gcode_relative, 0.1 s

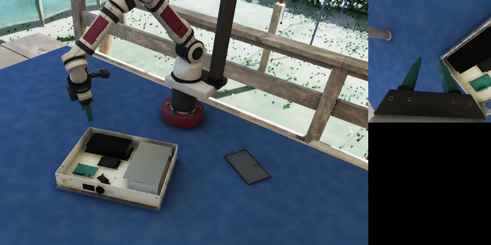R 329 -182 107, -28 -19 -94, 41 86 -29, 44. Camera 969 546 768, -71 -39 -58, -54 84 9

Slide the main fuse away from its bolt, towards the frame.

G91 G1 X10.1 Y9.1 Z-2.7 A2.4 B0.0 C6.4 S43.8
